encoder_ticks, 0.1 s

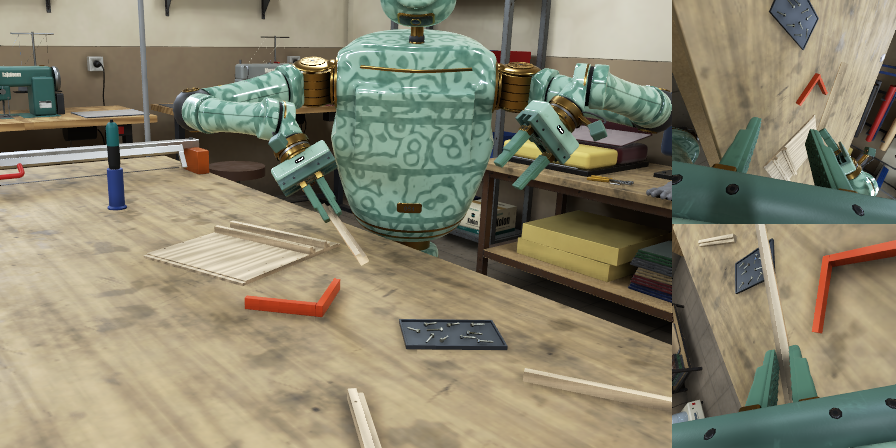R joints 88 54 -77 108 -115 56 31, 596 -151 131, 43 55 -72, 24 -84 -49, 13. L joints 93 57 -70 107 -98 69 51, 572 166 211, 30 -64 -70, 30 -64 71, 50. Torso joints 209. Base. Camera 1797 -40 439, -96 -8 -26, -9 100 2
3050,2660,1167,3275,738,2689,2405,13,3106,2699,1256,3260,933,2836,2633,50,209,0,0,2048

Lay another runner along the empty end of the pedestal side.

3025,2633,1178,3344,683,2674,2512,1,3106,2699,1256,3261,932,2836,2633,50,209,0,0,2048
